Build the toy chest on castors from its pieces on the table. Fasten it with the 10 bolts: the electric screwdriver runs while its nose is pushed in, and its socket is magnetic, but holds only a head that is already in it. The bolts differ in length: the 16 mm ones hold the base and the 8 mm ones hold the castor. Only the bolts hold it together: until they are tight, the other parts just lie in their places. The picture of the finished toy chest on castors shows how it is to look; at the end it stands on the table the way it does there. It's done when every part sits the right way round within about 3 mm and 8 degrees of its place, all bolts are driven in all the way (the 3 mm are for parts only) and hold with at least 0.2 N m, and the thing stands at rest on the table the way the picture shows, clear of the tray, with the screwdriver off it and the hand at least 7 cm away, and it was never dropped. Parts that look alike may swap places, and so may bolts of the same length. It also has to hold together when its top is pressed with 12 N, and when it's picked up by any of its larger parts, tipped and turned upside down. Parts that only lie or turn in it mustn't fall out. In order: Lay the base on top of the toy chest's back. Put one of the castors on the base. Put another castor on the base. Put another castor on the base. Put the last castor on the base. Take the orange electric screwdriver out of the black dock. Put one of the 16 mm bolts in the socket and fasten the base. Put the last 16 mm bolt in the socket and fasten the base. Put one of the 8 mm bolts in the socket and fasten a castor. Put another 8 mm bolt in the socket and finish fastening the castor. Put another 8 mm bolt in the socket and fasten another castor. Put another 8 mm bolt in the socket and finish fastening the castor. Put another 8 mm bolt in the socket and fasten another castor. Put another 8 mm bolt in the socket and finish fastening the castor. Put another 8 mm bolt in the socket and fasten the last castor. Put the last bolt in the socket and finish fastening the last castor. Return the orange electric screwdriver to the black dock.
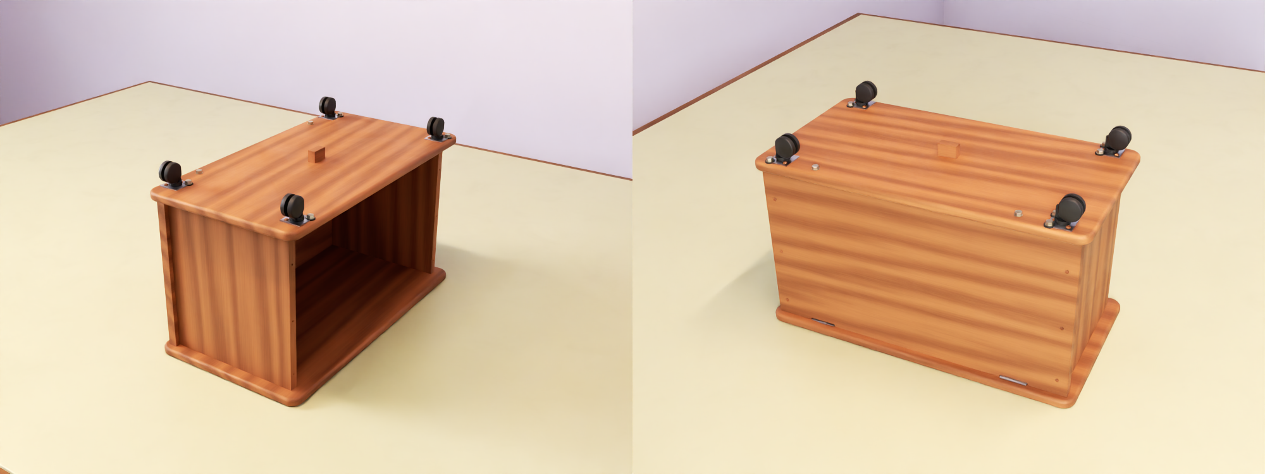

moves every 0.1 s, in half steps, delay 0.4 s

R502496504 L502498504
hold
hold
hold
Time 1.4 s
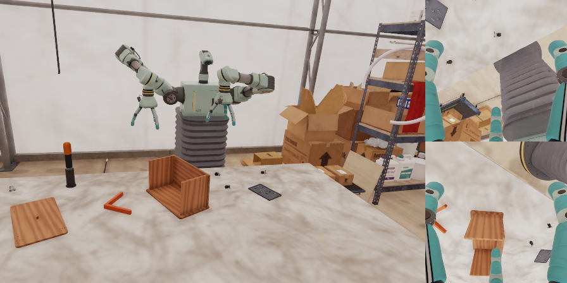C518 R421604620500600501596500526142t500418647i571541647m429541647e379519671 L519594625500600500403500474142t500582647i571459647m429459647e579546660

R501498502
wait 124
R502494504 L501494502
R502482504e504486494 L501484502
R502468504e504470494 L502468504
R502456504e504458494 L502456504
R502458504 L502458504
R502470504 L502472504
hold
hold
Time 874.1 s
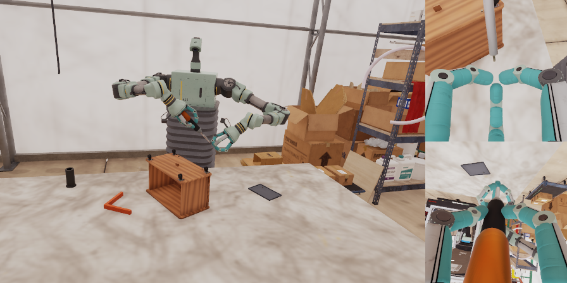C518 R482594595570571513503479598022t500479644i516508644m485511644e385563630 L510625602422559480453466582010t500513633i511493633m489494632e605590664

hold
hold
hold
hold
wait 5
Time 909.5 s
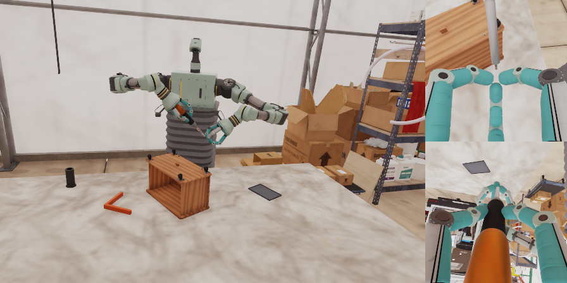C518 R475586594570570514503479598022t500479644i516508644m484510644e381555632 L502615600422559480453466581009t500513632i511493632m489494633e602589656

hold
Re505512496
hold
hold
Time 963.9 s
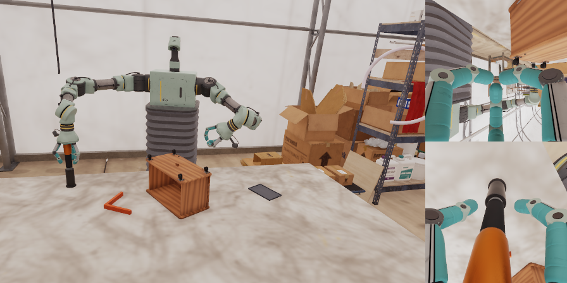C518 R335643573498600496583504556059t500462646i532519646m468518646e319564641 L501615592428565525501538407010t500513632i511494633m489493633e562595643

R499424503
R502394504
R504372505
R506362504
R505362502
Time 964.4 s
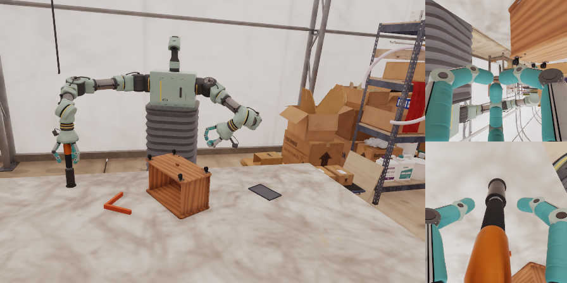C518 R335641573498600496582504556066t500459646i536520646m464521646e319563642 L501616592428565525501538407010t500513632i511494633m489493633e562595643

R504382500
R502408499
R501442502
R499468503
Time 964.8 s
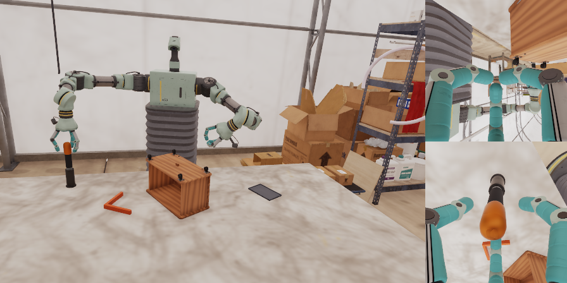C518 R335624573498600496582504556070t500457646i537521646m463521646e318555644 L501615592428565525501537407010t500513632i511494633m489493633e562595643

hold
hold
R501496502
hold
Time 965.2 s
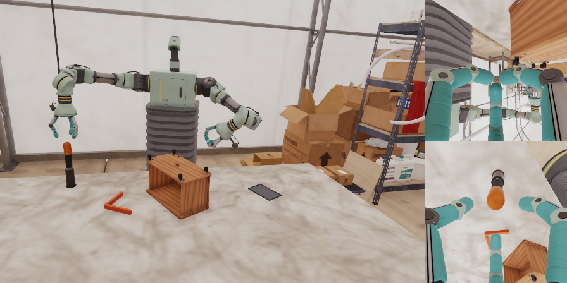C518 R336609573498600496582504556070t500457646i537521646m463521646e319547644 L501615592428565525501538407010t500513632i511494633m489493633e562595643

hold
hold
hold
hold
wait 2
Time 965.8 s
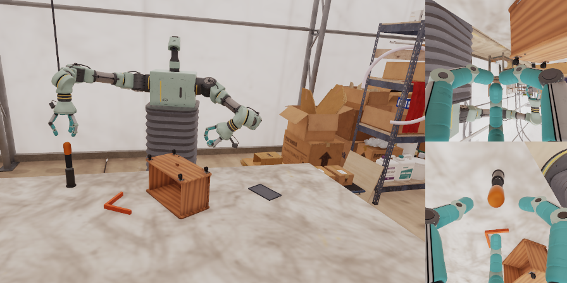C518 R335607573498600496582504556070t500457646i537521646m463521646e319546644 L501615592428565525501538407010t500513632i511494633m489493633e562595643

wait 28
L502496504t500502500i501499500m498500500
L509494507498500494500
L522490512495500487500t500505500i504497500m496498500
L543482519490500476500
L561476527488500466500t500504500i504498500m496497500
L582468535483500455500t500506500i506497500m494496500
L595466541479500446500t500504500i504498500m496498500
L603462544477500440500t500509501i508495500m492496500
L605462545478500438500t500503500i503498500m497498500
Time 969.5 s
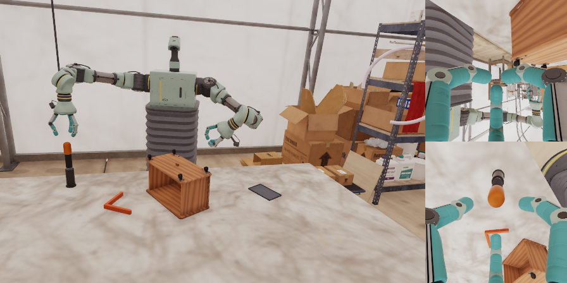C518 R335608573498600496582504556070t500457646i537521646m463521646e319546644 L504615593431569524503536407017t500517632i514492633m486492633e564593644

L606462547478500438500t500510501i509495501m491495501
L604462546479500439500t500502500i503499500m497498500
L597466544481500443500t500507502i509495505m491495505
L585470538481500449500t500505503i505497503m495497503
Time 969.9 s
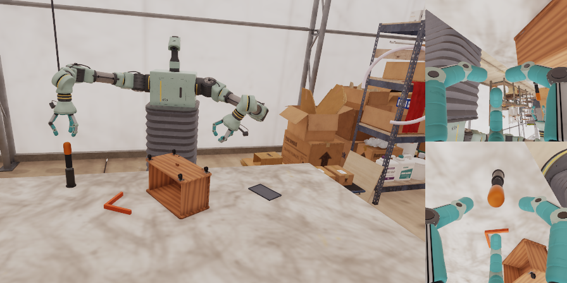C518 R336607573498600496582504556070t500457646i537521646m463521646e319546644 L517611598451586517511525404030t500523633i520489633m481489633e572583650

L569478530486500460500t500507506i507496506m493496506
L549482523490500472500t500505504
L530488514
hold
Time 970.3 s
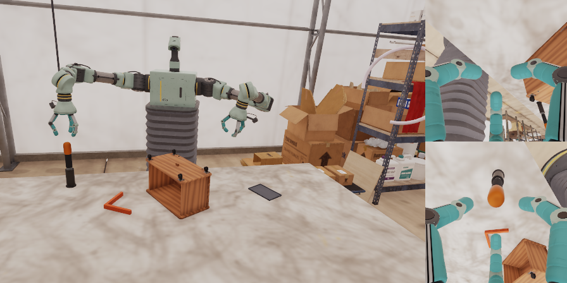C518 R335607573498600496582504556070t500457646i537521646m463521646e319546644 L533606604481598506516510402044t500530633i526485634m474485634e579571658

L506496504498500496500
hold
Lt500501501
L499498503
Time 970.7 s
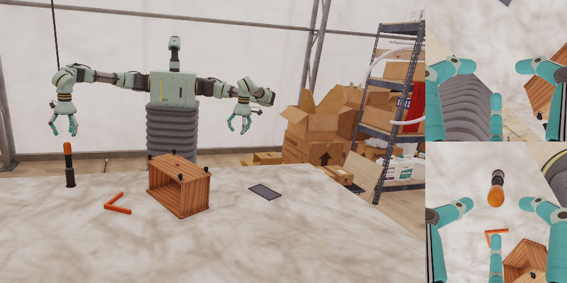C518 R336607573498600496582504556070t500457646i537521646m463521646e319547644 L543603608499600500517500402059t500537639i533481640m467481640e582566663

hold
hold
hold
hold
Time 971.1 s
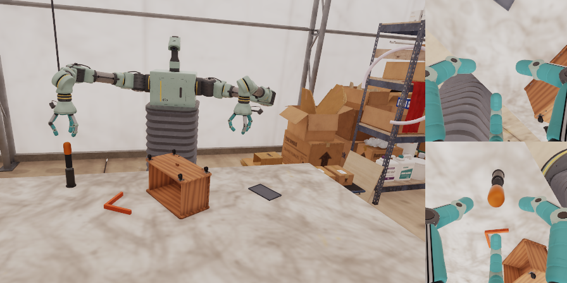C518 R336607573498600496582504556070t500457646i537521646m463521646e319547644 L544603608500600500517499402060t500538639i533481640m467481640e582565663

hold
hold
hold
hold
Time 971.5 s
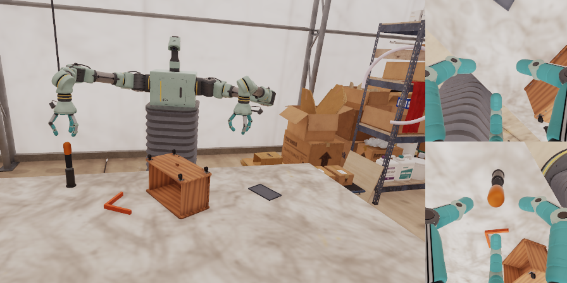C518 R336607573498600496582504556070t500457646i537521646m463521646e319547644 L544603608500600499517499402061t500538640i533481640m467481640e582566663

hold
hold
hold
hold
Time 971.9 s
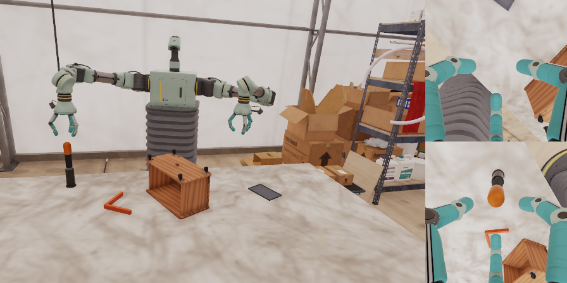C518 R336607573498600496582504556070t500457646i537521646m463521646e319547644 L544603608500600499517499402061t500538640i533481640m467481640e582566663

done
